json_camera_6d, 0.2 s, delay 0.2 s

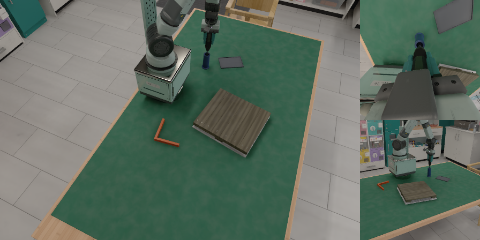R 163 -449 1403, 0 57 82, 99 12 -8, 34. Camera 1108, 0 -56 -83
{"arm": {"position": [0.163, -0.449, 1.403], "rotation": [0.150, -0.809, 0.569, 0.989, 0.125, -0.083], "gripper": 0.034}}

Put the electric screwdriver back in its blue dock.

{"arm": {"position": [0.163, -0.432, 1.429], "rotation": [0.149, -0.809, 0.568, 0.989, 0.124, -0.083], "gripper": 0.024}}
